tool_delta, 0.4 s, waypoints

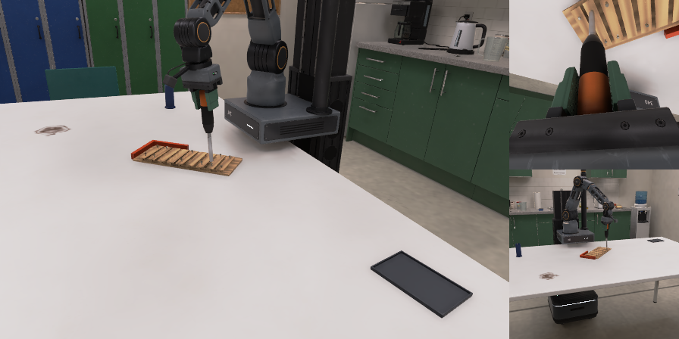R -122 270 1031, 16 98 9, -85 9 53, 33. Base. Camera 469, 1 41 91, 100 -3 0

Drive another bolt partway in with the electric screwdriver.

R500501503500500500467 B500500500
